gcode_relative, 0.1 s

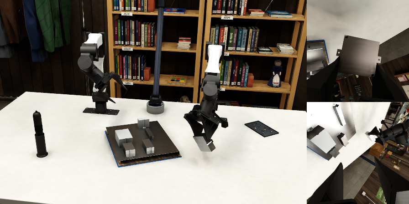R 381 -114 243, 24 79 -56, -33 61 72, 75. L 480 261 112, 67 -30 -68, 71 53 46, 74. Camera 1689 208 791, -91 -12 -40, -14 99 2

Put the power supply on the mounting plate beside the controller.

T1 G91 G1 X-1.2 Y13.1 Z4.5 A1.7 B-1.2 C2.0 S75.0
T2 G91 G1 X2.3 Y-16.8 Z6.4 A-2.6 B-2.0 C-2.1 S67.9
